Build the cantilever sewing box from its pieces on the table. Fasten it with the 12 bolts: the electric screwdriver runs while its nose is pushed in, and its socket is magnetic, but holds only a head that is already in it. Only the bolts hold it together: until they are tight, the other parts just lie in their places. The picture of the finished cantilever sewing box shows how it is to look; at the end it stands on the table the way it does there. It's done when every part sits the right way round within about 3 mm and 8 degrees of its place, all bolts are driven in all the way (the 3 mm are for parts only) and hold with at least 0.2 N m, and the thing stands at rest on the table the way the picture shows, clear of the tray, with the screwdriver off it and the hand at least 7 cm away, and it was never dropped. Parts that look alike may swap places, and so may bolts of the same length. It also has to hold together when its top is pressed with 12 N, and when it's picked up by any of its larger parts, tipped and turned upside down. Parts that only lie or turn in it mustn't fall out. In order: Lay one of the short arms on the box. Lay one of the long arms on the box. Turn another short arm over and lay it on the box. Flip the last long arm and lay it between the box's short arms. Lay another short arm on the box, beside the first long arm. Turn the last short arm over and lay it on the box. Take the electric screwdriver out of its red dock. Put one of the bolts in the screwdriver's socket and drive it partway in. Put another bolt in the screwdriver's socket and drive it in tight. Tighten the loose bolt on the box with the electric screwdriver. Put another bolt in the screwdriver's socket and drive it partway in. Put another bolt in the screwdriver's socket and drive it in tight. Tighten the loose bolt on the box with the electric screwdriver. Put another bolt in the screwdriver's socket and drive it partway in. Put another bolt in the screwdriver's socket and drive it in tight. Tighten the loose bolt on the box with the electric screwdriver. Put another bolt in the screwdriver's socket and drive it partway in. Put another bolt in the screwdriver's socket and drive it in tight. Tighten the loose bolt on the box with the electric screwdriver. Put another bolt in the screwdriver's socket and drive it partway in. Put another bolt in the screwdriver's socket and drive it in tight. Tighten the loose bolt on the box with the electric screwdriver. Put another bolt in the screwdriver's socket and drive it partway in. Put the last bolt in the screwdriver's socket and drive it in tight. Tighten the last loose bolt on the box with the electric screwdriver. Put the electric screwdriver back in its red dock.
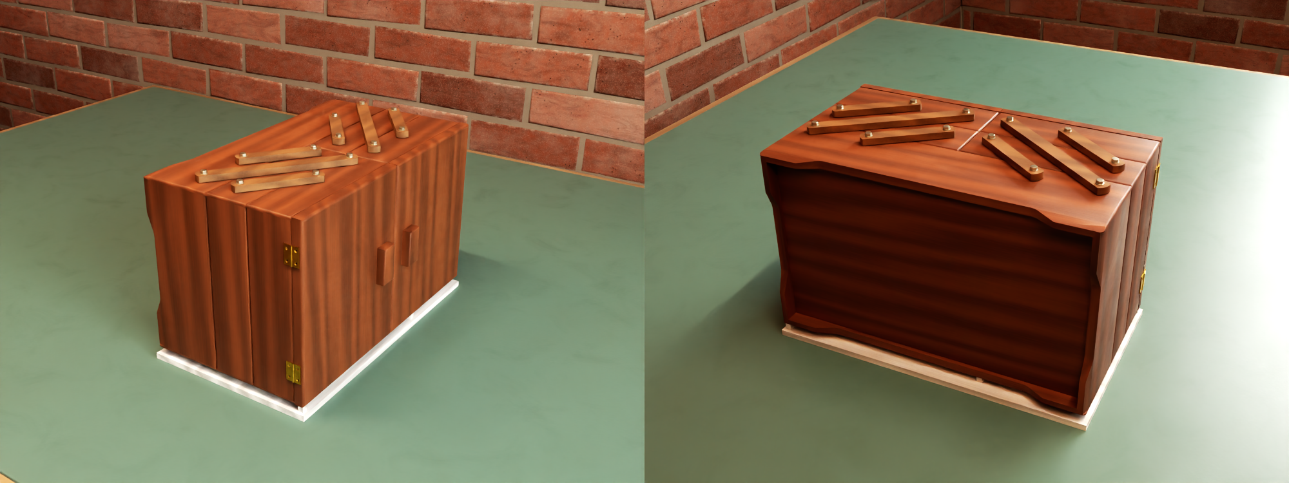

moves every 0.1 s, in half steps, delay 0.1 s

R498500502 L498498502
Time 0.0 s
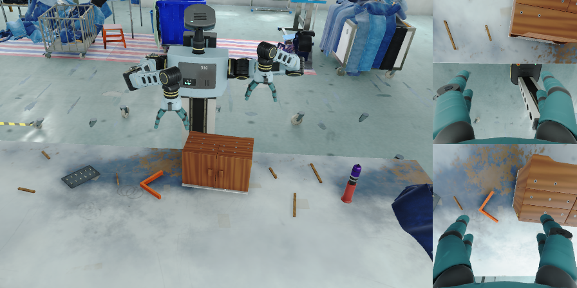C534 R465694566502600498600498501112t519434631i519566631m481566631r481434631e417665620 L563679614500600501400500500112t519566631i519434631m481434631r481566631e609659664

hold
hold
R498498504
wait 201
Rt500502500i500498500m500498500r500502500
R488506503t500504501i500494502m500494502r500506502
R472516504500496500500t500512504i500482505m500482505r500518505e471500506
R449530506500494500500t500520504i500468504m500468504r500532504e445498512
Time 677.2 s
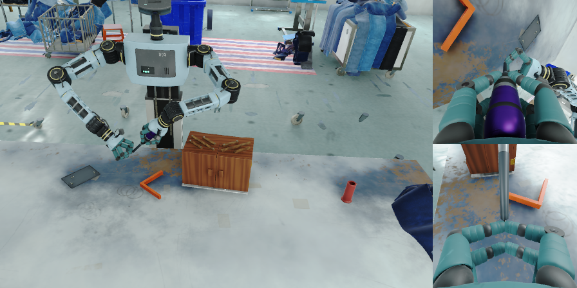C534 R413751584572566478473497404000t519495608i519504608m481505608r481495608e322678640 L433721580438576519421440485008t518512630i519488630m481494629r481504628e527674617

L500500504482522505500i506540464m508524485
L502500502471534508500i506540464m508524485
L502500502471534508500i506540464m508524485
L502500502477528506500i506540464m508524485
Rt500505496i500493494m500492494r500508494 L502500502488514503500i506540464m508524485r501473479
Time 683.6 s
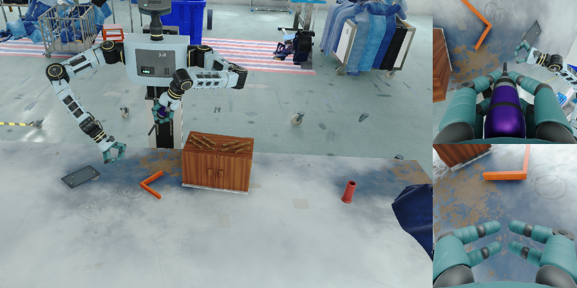C534 R398757581559579481446521419010t519487609i519513609m481513609r481487609e320673640 L454687577456589514410456500008t518512630i519488630m481494629r481504629e534655618

R420510478548562522500 L602444480494498475500i505541464m508524485
R417510479548566524500 L612462479494498475500i505541464m508524485
R416510477546570526500 L616478477494498475500i505541464m508524485e524474522
R414512477542572525500 L618488479496500476500i505541464m508524485
R414514475538574527500e514482473 L618494477496500478500i505541464m508524485
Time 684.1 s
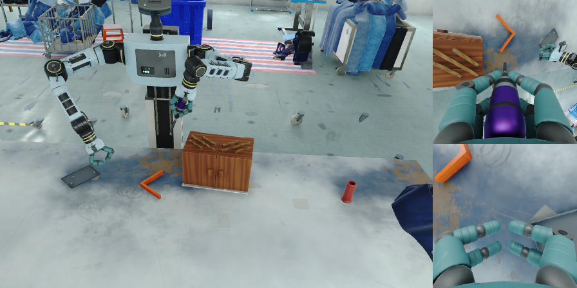C534 R380760576538592488412531463010t519487609i519513609m481513609r481487609e320669637 L476679572471595510404471500008t518512630i519488630m481494629r481504629e539649623

R414516473534574529500 L618494477494500477500i505541464m508524485
R416514473530574528500 L618496475494498477500i505541464m508524485
R420512474526574530500 L618496475494498477500i505541464m508524485
R426510476520570528500 L618498477494498477500i505541464m508524485
R433512481516564525500 L616500479494498477500i505541464m508524485
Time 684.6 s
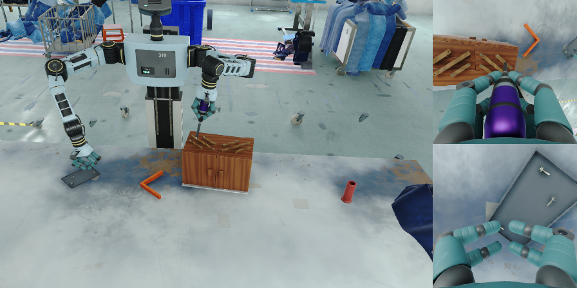C534 R362763570514599496403515520010t519487609i519513609m481513609r481487609e324666632 L501679566486599506401486500008t518512630i519488630m481494629r481504629e543648627

R441510483510556523500 L608502480496498478500i505541464m508524485
R451508486508548521500 L594506483496500480500i505541464m508524485
R459506489505538518500 L567516489495500482500i505541464m508524485
R468506493503528514500 L541522495i505541463m508524485
R480502498501518508500 L518518499497500492500i505541463m508524485r501474481
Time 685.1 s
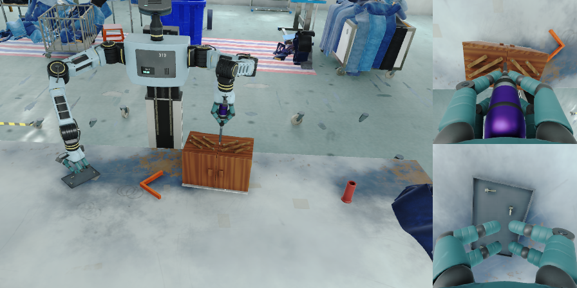C534 R351765567500600500414500551010t519487609i519513609m481513609r481487609e327667629 L519682562499600503400499500008t518512630i519488630m481494629r481504629e546648630

Li505541463m508524485
Li505541463m508524485
Li505541463m508524485
Li505541463m508524485
Li505541463m508524485
R500500502 Li505541463m508524485
L500496504i505541463m508524485
Li505541463m508524485
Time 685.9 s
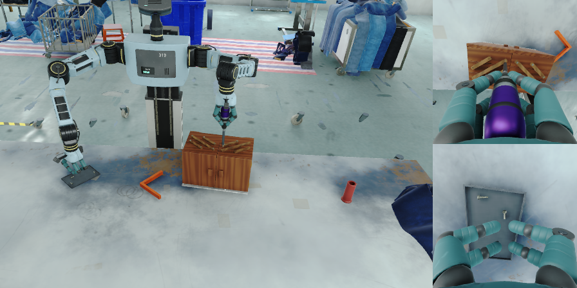C534 R350766567498600500416499555010t519487609i519513609m481513609r481487609e327667629 L520683562500600502400500500008t518512630i519488630m481494629r481504629e546648630

Li505541463m508524485
Li505541463m508524485
Li505541463m508524485
Li505541463m508524485
Li505541463m508524485
Li505541463m508524485
Li505541463m508524485
Li505541463m508524485
Li505541463m508524485
Li505541463m508524485
Li505541463m508524485
Li505541463m508524485r501474481
Li505541463m508524485r501474481
Li505541463m508524485r501474481
Li505541463m508524485r501474481
Li505541463m508524485r501474481
Li505541463m508524485r501474481
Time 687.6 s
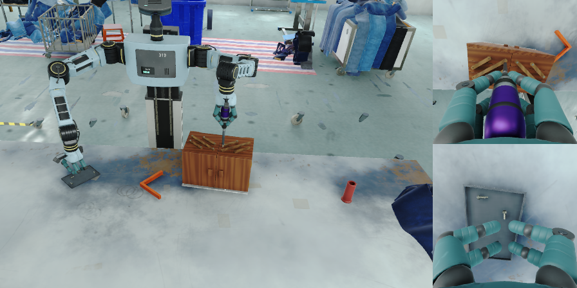C534 R350766567498600500416499555010t519487609i519513609m481513609r481487609e327667629 L520683562500600502400500500008t518512630i519488630m481494629r481504629e546648630

Li505541463m508524485r501474481
Li505541463m508524485r501474481
L500504502i505541463m508524485r501474481
L502512500i505541463m508524485r501474481
L502516500i505541463m508524485r501474481
L502514500i505541463m508524485r501474481e498498498
L500508502i505541463m508524485r501474481
Li505541463m508524485r501474481
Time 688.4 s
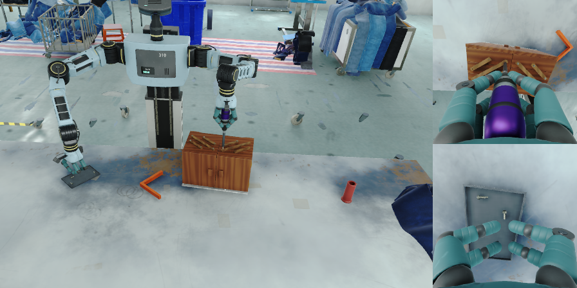C534 R350766567498600500416499555010t519487609i519513609m481513609r481487609e327667629 L521686562500600502400500500008t518512630i519488630m481494629r481504629e546649630

Li505541463m508524485r501474481
R500498502 Li505541463m508524485r501474481
Li505541463m508524485
Li505541463m508524485
Li505541463m508524485
Li505541463m508524485
Li505541463m508524485
Li505541463m508524485
Li505541463m508524485
Li505541463m508524485
Li505541463m508524485
L498498504i505541463m508524485
L498502504i505541463m508524485
L500504504i505541463m508524485
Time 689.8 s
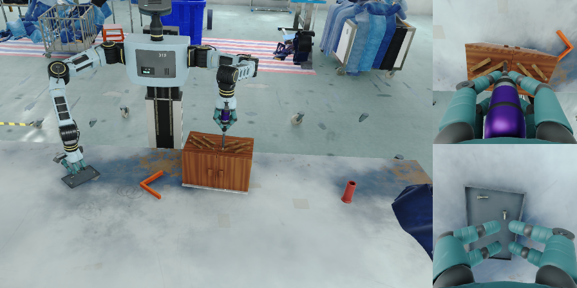C534 R350766567498600500416499555010t519487609i519513609m481513609r481487609e327667629 L520687562500600502400500500008t518512630i519488630m481494629r481504629e547649631

L500504502i505541463m508524485
L502504502i505541463m508524485
L500504502i505541463m508524485
L500504504i505541463m508524485
L500502504i505541463m508524485
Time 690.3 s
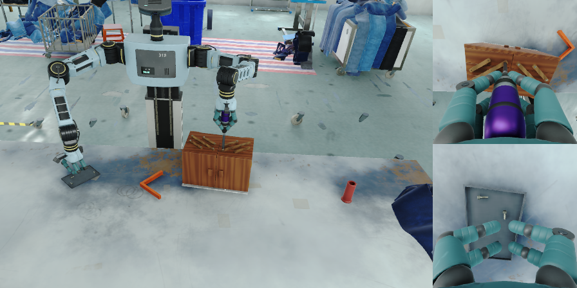C534 R350766567498600500416499555010t519487609i519513609m481513609r481487609e327667629 L521688562500600502400500500008t518512630i519488630m481494629r481504629e547649631

L500502504i505541463m508524485
L500496504i505541463m508524485
Li505541463m508524485
L500496502i505541463m508524485
Li505541463m508524485
Li505541463m508524485
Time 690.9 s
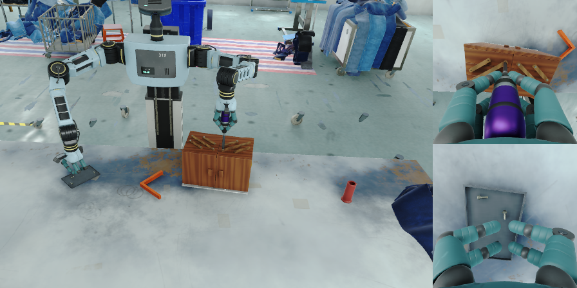C534 R350766567498600500416499555010t519487609i519513609m481513609r481487609e327667629 L521688562500600502400500500008t518512630i519488630m481494629r481504629e547649631

Li505541463m508524485
Li505541463m508524485
Li505541463m508524485
Li505541463m508524485
Li505541463m508523485
Li505541463m508523485
Li505541463m508524485
L498498502i505541463m508524485
L498500502i505541463m508523485
L498502500i505541463m508523485
L498500498i505541463m508523485
Li505541463m508523485
L500500504i505541463m508523485
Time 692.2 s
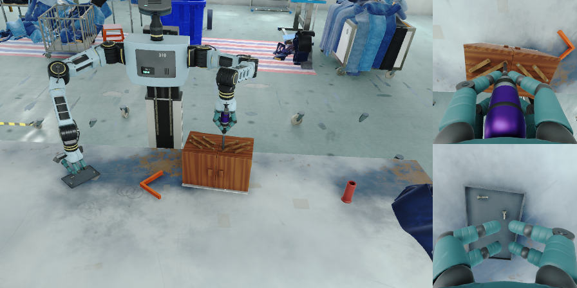C534 R350766567498600500416499555010t519487609i519513609m481513609r481487609e327667629 L520689561500600502400500500008t518512630i519488630m481494629r481504629e546649630

L502500506i505541463m508523485
Li505541463m508523485
Li505541463m508523485
L500500504i505541463m508523485
L500500504i505541463m508523485
Li505541463m508523486
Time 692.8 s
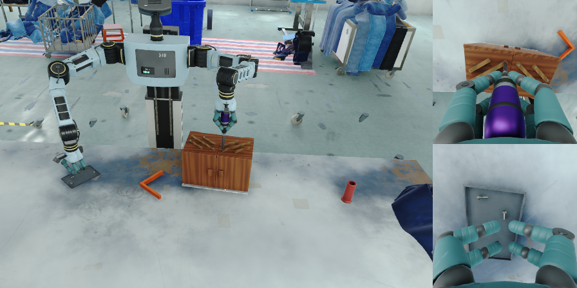C534 R350766567498600500416499555010t519487609i519513609m481513609r481487609e327667629 L520689562500600502400500500008t518512630i519488630m481494629r481504629e547649631

Li505541463m508523486
Lt498475484i507540465m500530475r502476484
Li507540465r502476484
Li506540465m501529478r502475483
Li506540465m501528479r502475483
Li506540465m501528479r502475483
Li506540465m501528479r502475483
Li506540465m501528479r502475483
Li506540465m501528479r502475483
L500504504t498474484i506540465m501528479r502475483
L500506502i506540465m501528479r502475483
L500508502i506540465m501528479r502475483
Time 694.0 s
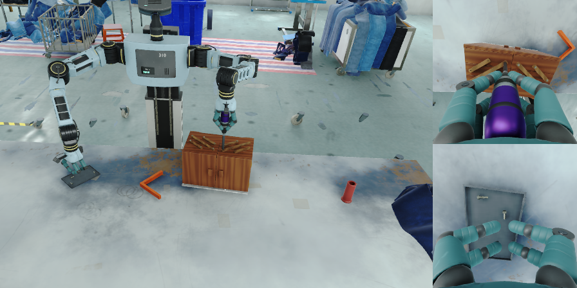C534 R350766567498600500416499555010t519487609i519513609m481513609r481487609e327667629 L520689562501600502400501500008t518512630i519488630m481494629r481504629e547650631

L500508502i506540465m501528479r502475483
L500508502i506540465m501528480r502475483
Li506540465m501528480r502475483
Li506540465m501528480r502475483
Li506540465m501528480r502475483
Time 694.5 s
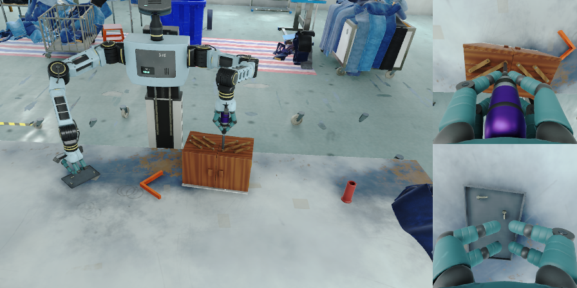C534 R350766567498600500416499555010t519487609i519513609m481513609r481487609e327667628 L520690562501600502400501500008t518512630i519488630m481494629r481504629e547650631

Li506540465m501528480r502475483
Li506540465m501528480r502475483
Li506540465m501528480r502475483
Li506540465m501528480r502475483
Li506540465m501528480r502475483
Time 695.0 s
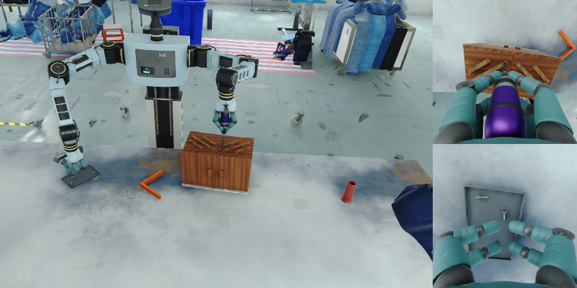C534 R350766567498600500416499555010t519487609i519513609m481513609r481487609e327667628 L520690562501600502400501500008t518512630i519488630m481494629r481504629e547650631

Li506540465m501528480r502475483
Li506540465m501528480r502475483
L502498502i506540465m501528480r502475483
L502490502i506540465m501528480r502475483
L502480504i506540465m501528480r502474483
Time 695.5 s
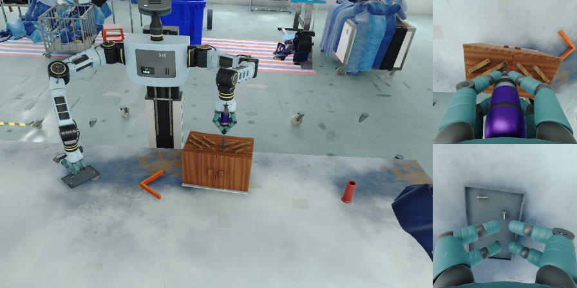C534 R350766567498600500416499555010t519487609i519513609m481513609r481487609e327667628 L520689562501600502400501500008t519512630i519488630m481494629r481504629e547650631

L502472506i506540465m501528480r502474483
L499462508i506540464m501528479r502474482
L497464512i506540465m501528480r502474482
L497474510i506540464m501527480r502474482
Li506540464m501527480r502474482
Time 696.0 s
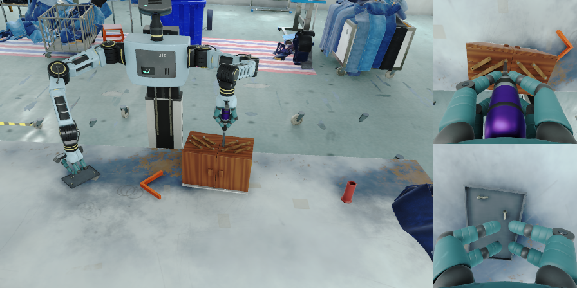C534 R350766567498600500416499555010t519487609i519513609m481513609r481487609e327667629 L521684563500600502400500500008t519512630i519488630m481494629r481504629e547648631

L500494502i506540464m501527480r502474482
Li506540464m501527480r502474482
Li506540464m501527480r502474482
Li506540464m501527480r502474482
Li506540464m501527480r502474482
Li506540464m501527480r502474482
Li506540464m501527480r502474482
Lt498474483i506540464m501527480r502474482
Li506540465m501527481r502474482
Li506540465m501527481r502474482
Li506540465m501527481r502474482
Li506540465m501527481r502474482
Li506540465m501527481r502474482
Li506540465m501527481r502474482
Li506540465m501527481r502474482
Li506540465m501527481r502474482
Li506540465m501527481r502474482
Li506540465m501527481r502474482
Li506540465m501527481r502474482
Li506540465m501527481r502474482
Li506540464m501527481r502474481
Li506540464m501527481r502474481
Li506540464m501527481r502474481
Li506540464m501527481r502474481
Li506540464m502527481r502474481
Li506540464m502527481r502474481
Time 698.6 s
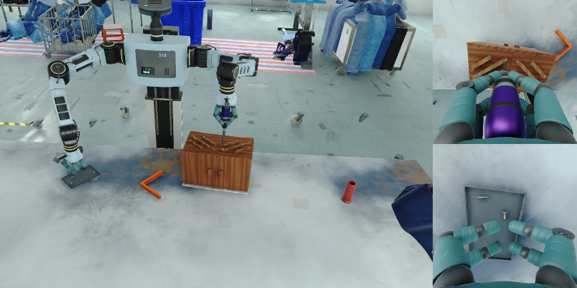C534 R350766567498600500416499555010t519487609i519513609m481513609r481487609e327667629 L521683563500600502400500500008t519512630i519488630m481494629r481504629e547648631

Li506540464m502527481r502474481
Li506540464m502527481r502474481
Li506540464m502527481r502474481
Li506540464m502527481r502474481
Li506540464m502527481r502474481
R500502502 Li506540464m502527481r502474481
R500506502 Li506540464m502527481r502474481
R500510500 Li506540464m502527481r502474481
R498512500 Li506540464m502526481r502474481
R498512500 Li506540464m502526481r502474481
R498514502500498500500 Li506540464m502526481r502474481
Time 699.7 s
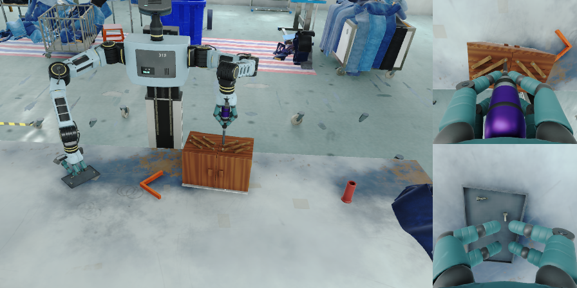C534 R350768566498600500416499555010t519487609i519513609m481513609r481487609e328668628 L521683563500600502400500500008t519512630i519488630m481494629r481504629e547648631

R498514502 Li506540464m502526481r502474481
R498514502 Li506540465m502526482r502474482
R500512502 Li506540465m502526482r502474482
R502510502 Li506540465m502526482r502474482
R502508502 Li506540465m502526482r502474482
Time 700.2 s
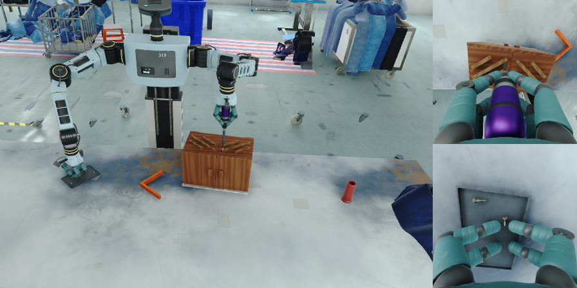C534 R350771566498600500416499554010t519487609i519513609m481513609r481487609e329670627 L521683563500600502400500500008t519512630i519488630m481494629r481504629e547648631

R500506502 Li506540464m502526482r502474481
R500506504 Li506540464m502526482r502474481
R500506504 Li506540464m502526482r502474481
R500498502r500499500 Li506540464m502526482r502474481
R500498502 Li506540464m502526482r502474481
Rm500501501 Li506540464m502526482r502474481
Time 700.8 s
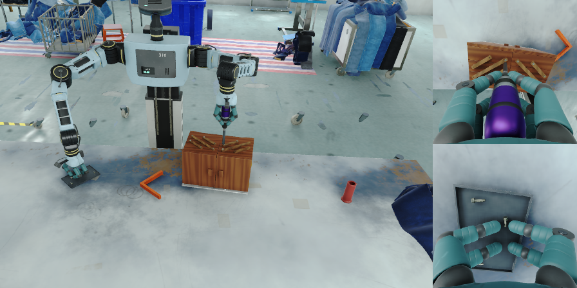C534 R350772566498600500416499554010t519487609i519513609m481512609r481487609e330671627 L521683563500600502400500500008t519512630i519488630m481494629r481504629e547648631

Li506540464m502526482r502474481
Rm500501501 Li506540464m502526482r502474481
Li506540464m502526482r502474481
Li506540464m502526482r502474481
Rm500502501 Li506540464m502526482r502474481
R498502504 Li506540464m502526482r502474481
R498510504 Li506540464m502526482r502474481
R496512504t500505500i500495500m500496500r500505500 Li506540464m502526482r502474481
Rm500496501r500504501 Li506540464m502526482r502474481
Rt500505500i500495500r500504501 Li506540464m502526482r502474481
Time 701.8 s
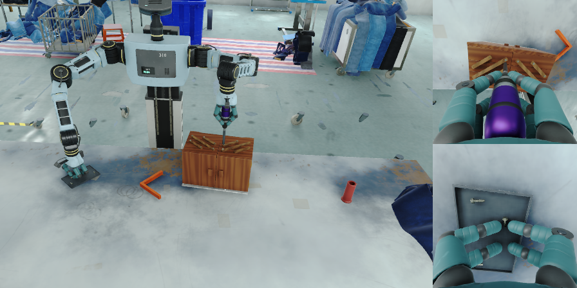C534 R350772566498600500416499554003t519491609i519510609m481510607r481490608e330671627 L521683563500600502400500500008t519512630i519488630m481494629r481504629e547648631

Rt500505501i500496501m500497502r500503502 Li506540464m502526482r502474481
Ri500496501m500497502r500503502 Li506540464m502526482r502474481
Rm500497502r500503502 Li506540464m502526482r502474481
Rt500500499i500499499m500500501r500500501 Li506540464m502526482r502474481
Rt500501498i500497497m500498498r500502498 Li506540464m502526482r502474481
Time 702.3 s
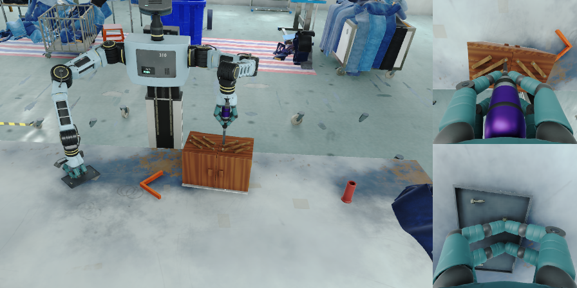C534 R350772566498600500416499554000t519495609i519506609m481506608r481494608e330671627 L521683563500600502400500500008t519512630i519488630m481494629r481504629e547648631

R500508504 Li506540464m502526483r502474481
Rt500502499m500497499r500503499 Li506540464m502526483r502474481
R500504504 Li506540464m502526482r502474481
R500502504i500497499 Li506540464m502526482r502474481
Li506540464m502526482r502474481
R500500504m500498499 Li506540464m502526482r502474481
Li506540464m502526482r502474481
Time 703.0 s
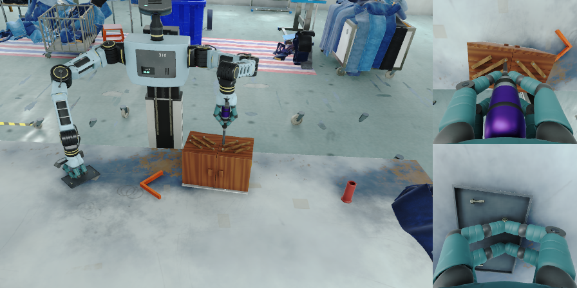C534 R350772566498600500416499554000t519495608i519505608m481506608r481494608e330671627 L521683563500600502400500500008t519512630i519488630m481494629r481504629e547648631

R498500504m500497499 Li506540464m502526482r502474481
R498498504i500496497m500497498r500503498 Li506540464m502526482r502474481
Rt500503498m500496498r500504498 Li506540465m502526483r502474481
R500496504i500495497m500496497r500505497 Li506540464m502526483r502474481
Li506540464m502526483r502474481
R500494502 Li506540464m502526483r502474481
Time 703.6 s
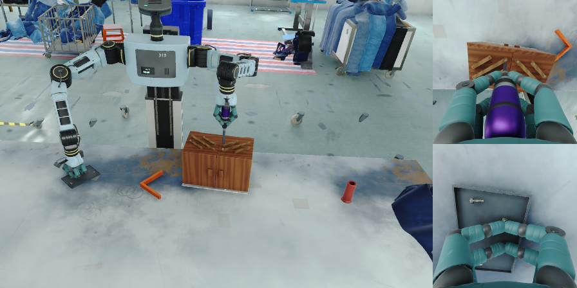C534 R349772567498600500416499554000t519495608i519505608m481506608r481494608e329670627 L521683563500600502400500500008t519512630i519488630m481494629r481504629e547648631

R500492502 Li506540465m502526483r502474481
R500488502 Li506540464m502526483r502474481
R500486502 Li506540464m502526483r502474481
R500482504 Li506540464m502526483r502474481
R500480504 Li506540464m502526483r502474481
